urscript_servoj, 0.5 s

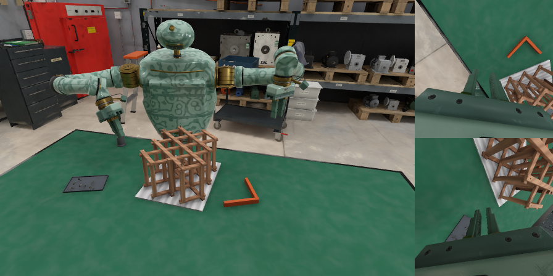R joints 88 74 -68 136 -116 82 67, 436 -216 174, 29 39 -88, 41 78 48, 13. L joints 124 76 -86 106 159 -144 124, 440 419 274, 0 0 -100, 56 -83 0, 26. Torso joints 219. Base. Camera 1320 127 628, -88 2 -47, 1 100 2
servoj([1.5337, 1.2925, -1.1867, 2.3809, -2.0183, 1.4312, 1.1761]) # right
rq_move(225) # right
servoj([2.1595, 1.3311, -1.4999, 1.8563, 2.7769, -2.5198, 2.1688]) # left
rq_move(194) # left
set_torso([0.219])
set_base([0.000, 0.000, 0.0000])

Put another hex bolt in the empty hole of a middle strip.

servoj([1.4849, 1.3884, -1.2525, 2.4162, -2.2493, 1.3540, 0.9402]) # right
servoj([2.1602, 1.3311, -1.5002, 1.8571, 2.7773, -2.5203, 2.1701]) # left
